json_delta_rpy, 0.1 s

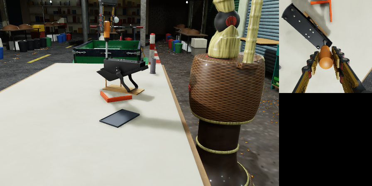R 673 16 345, 9 -4 -100, 91 41 6, 36. Base. Camera 456 1288 400, 3 -95 -31, -100 -3 1

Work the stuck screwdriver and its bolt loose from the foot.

{"arm": {"grip": 0.15}}
